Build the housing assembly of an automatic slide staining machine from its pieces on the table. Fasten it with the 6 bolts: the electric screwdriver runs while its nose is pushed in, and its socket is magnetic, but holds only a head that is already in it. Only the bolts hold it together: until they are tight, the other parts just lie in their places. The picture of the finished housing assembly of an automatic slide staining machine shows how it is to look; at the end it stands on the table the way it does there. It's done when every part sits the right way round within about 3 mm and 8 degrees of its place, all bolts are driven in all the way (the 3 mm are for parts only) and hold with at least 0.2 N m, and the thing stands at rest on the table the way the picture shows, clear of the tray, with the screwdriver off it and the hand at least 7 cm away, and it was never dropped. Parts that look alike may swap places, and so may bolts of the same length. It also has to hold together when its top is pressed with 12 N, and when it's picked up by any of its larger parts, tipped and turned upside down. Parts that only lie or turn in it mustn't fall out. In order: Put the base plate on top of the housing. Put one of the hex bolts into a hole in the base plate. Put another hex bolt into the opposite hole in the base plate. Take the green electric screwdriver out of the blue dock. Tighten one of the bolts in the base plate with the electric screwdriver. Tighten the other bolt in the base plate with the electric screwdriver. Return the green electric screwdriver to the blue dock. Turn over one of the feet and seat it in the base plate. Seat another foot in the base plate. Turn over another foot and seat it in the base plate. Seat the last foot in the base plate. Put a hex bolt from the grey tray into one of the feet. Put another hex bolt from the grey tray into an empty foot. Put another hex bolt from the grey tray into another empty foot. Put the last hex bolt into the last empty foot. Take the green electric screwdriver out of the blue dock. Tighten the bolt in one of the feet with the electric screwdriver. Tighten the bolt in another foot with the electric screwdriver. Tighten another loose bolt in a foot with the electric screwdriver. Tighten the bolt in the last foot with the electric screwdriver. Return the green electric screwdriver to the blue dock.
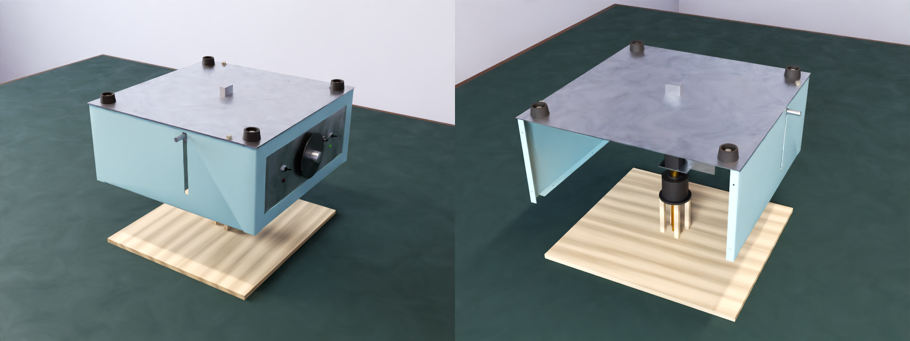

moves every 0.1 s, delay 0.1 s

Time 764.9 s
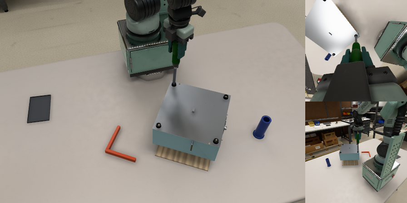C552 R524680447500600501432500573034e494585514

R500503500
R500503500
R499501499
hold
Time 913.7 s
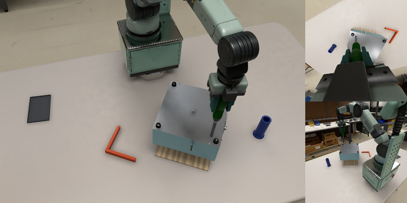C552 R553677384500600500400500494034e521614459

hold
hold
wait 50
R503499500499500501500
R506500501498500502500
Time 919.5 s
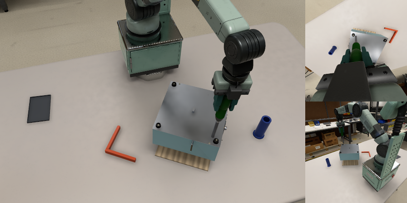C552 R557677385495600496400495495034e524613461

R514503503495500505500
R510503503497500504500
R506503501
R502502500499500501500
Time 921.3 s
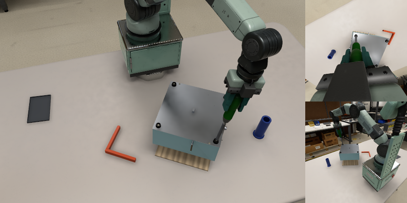C552 R563680386487599489401487496034e531614464

R499503499
R499504499
R500504499
R500504500
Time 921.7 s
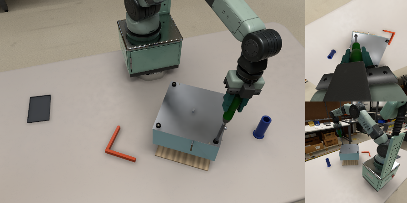C552 R563681386487599489401487496034e531615463

hold
hold
hold
hold
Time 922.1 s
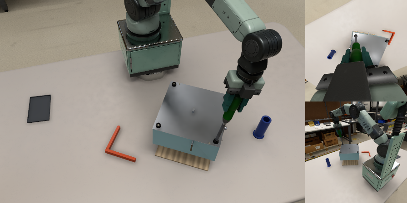C552 R563681386487599489401486496034e531615464

hold
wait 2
R500500500
hold
hold
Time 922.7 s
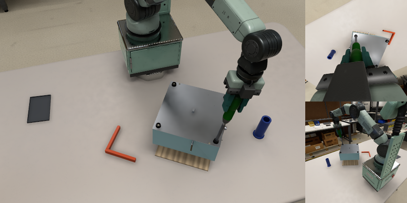C552 R563681386487599489401486496034e531615464

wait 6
R500500500
R500499500
R500498500
hold
R499497498501500499500
R495497496503500496500
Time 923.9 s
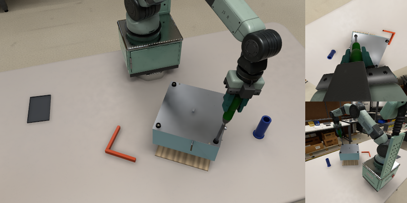C552 R563681386487599489401487496034e531615464

R492498493505500494500
R491498492505500494500
R492499492505500494500
R491499491505500494500
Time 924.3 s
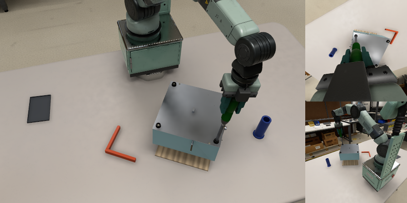C552 R561680384494600495400493495034e527616460

R493499493504500495500
R496499496502500498500
hold
hold
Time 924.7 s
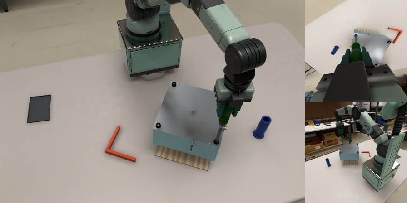C552 R558680381500600500400500495034e524619456

hold
hold
hold
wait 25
R501500500500500501500
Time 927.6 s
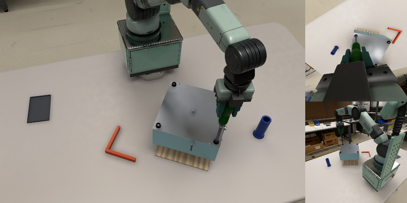C552 R558680381500600500400500495034e524619456

hold
hold
hold
R500501501
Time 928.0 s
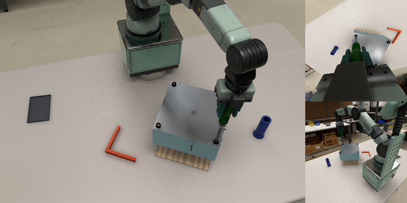C552 R558680381499600500400499495034e525619456

hold
hold
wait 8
R499502500
R499503500
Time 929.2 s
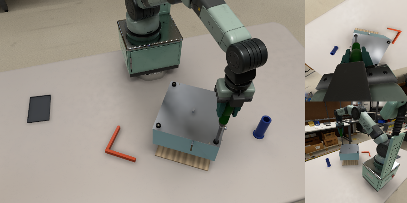C552 R558680381499600500400499495034e525619456

R498504500500500499500
R499505500
R499504500
hold
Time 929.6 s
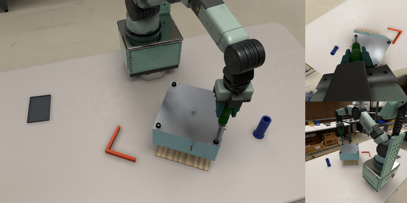C552 R558681381500600500400500495034e524618456

hold
R500503499
hold
hold
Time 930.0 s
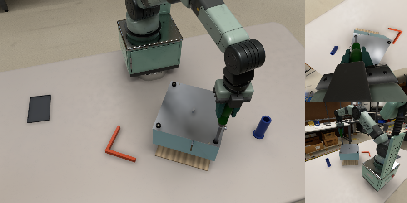C552 R558681381500600500400500495034e524618456

R500503500500500500500
hold
hold
R500501499
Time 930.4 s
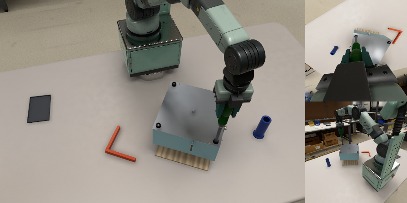C552 R558681381500600500400500495034e524618456

R500500499
R500499500
R501499500
hold
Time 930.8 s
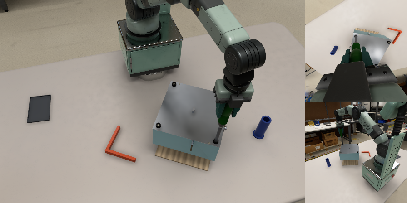C552 R558681381500600500400500495034e524619456

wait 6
R500500500
R500502500
R500504500
R500505500
R500505500
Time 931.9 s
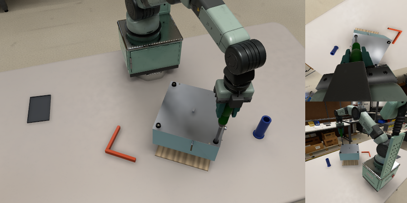C552 R558681381500600500400500495034e524619456

hold
hold
hold
hold
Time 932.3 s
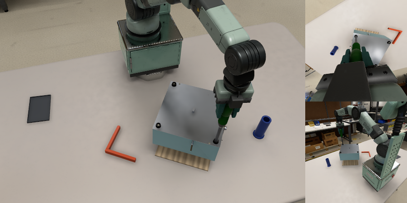C552 R558681381500600500400500495034e524619456

R500504500
hold
R500504500
hold
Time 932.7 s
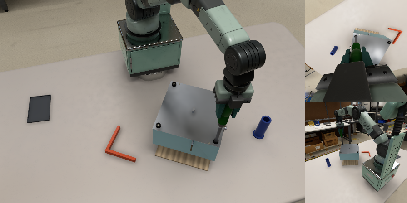C552 R558682381500600500400500495034e524619456

hold
hold
R500504500
hold
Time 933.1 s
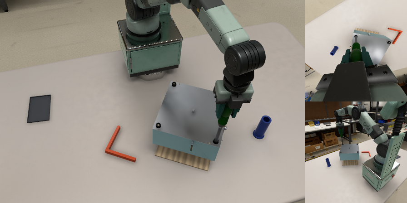C552 R558682381500600500400500495034e524619456

hold
hold
R500504500
hold
